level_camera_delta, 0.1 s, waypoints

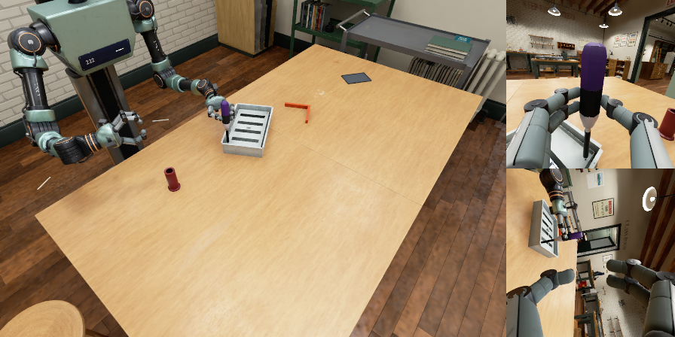R -371 602 782, 87 -4 49, 3 -99 -13, 40, tips 0 -29 129, 12 28 131, -12 28 131. L -119 702 961, 41 0 -91, -91 -3 -41, 24, tips 0 21 146, 12 -20 146, -12 -21 146. Base. Camera 877, -1 72 69, 100 1 0

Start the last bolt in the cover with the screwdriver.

R500500500500500500501t500500501i500500500m500500500 L499504500500500500485t500477490i500518493m500518494 B500500500
